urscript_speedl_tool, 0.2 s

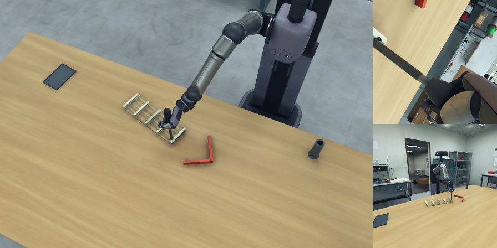R -127 1414 880, -90 43 -3, 5 4 -100, 0, tips 13 39 101, 20 40 104, 4 32 98, -9 33 67. Base. Camera 1552, -1 85 53, 100 1 0

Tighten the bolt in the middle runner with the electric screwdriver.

speedl(in_tool([-0.011, -0.002, -0.003, 0.00, 0.00, 0.00]), a=5)
rq_move(255)
set_thumb([0.000, 0.000, 0.000])
set_index([0.000, 0.000, 0.000])
set_middle([0.000, 0.000, 0.000])
set_ring([0.000, 0.000, 0.000])
set_base([0.000, 0.000, 0.00])
